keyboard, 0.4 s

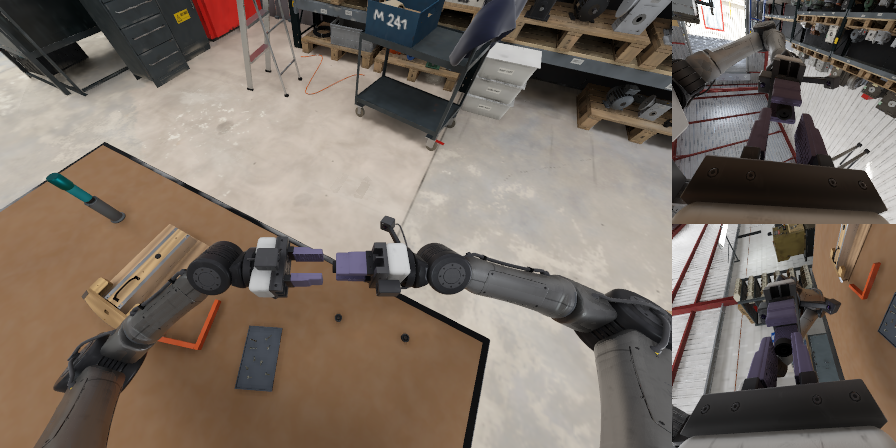R 12 381 133, -100 0 0, 0 100 1, 21. L -35 382 133, 100 -1 0, 0 0 100, 32. Base. Head 0 60. Camera 712, 0 87 50, 100 0 0

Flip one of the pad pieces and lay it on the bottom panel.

R> x6 L> d19
